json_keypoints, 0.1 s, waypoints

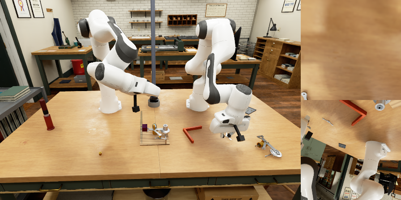R 532 -33 335, -42 73 -55, -74 -62 -26, 46. L 565 361 101, -10 -7 -99, 15 -99 5, 28. Camera 1300 -54 674, -90 2 -43, 2 100 -1
{"right": {"points": [582.6, -119.9, 400.9, 556.9, -12.1, 344.0, 507.9, -53.4, 326.7]}, "left": {"points": [576.5, 368.9, 220.3, 568.5, 337.4, 102.4, 561.3, 384.4, 99.9]}}

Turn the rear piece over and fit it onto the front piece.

{"right": {"points": [582.8, -106.1, 400.0, 555.0, 4.0, 349.0, 506.7, -37.2, 329.7]}, "left": {"points": [588.9, 458.5, 210.3, 580.8, 427.3, 92.3, 573.3, 474.2, 90.0]}}
